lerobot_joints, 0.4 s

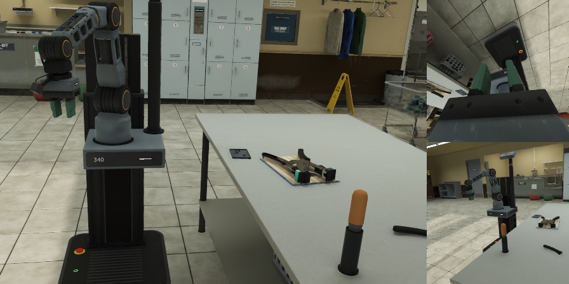R joints 21 5 106 4 72 -4, 418 -127 264, -3 7 -100, -31 -95 -6, 32. Torso joints 430. Base. Camera 1707 61 567, -94 20 -29, 19 98 5
{"j1.pos": 21.1, "j2.pos": 5.4, "j3.pos": 106.3, "j4.pos": 3.7, "j5.pos": 71.6, "j6.pos": -4.1, "grip.pos": 34, "t1.pos": 430.0, "forward.pos": 0.0, "left.pos": 0.0, "turn_left.pos": 0.0}

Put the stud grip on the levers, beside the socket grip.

{"j1.pos": 20.8, "j2.pos": 5.4, "j3.pos": 106.4, "j4.pos": 3.7, "j5.pos": 71.7, "j6.pos": -3.8, "grip.pos": 34, "t1.pos": 430.0, "forward.pos": 115.0, "left.pos": 0.0, "turn_left.pos": 0.0}
